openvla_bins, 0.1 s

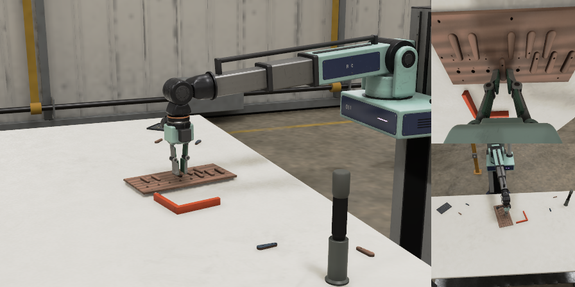R -104 74 1883, 1 97 26, 86 -14 49, 14. Base. Camera 601, -1 -97 -26

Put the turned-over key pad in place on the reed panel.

127 129 128 128 128 128 1 128 128 128
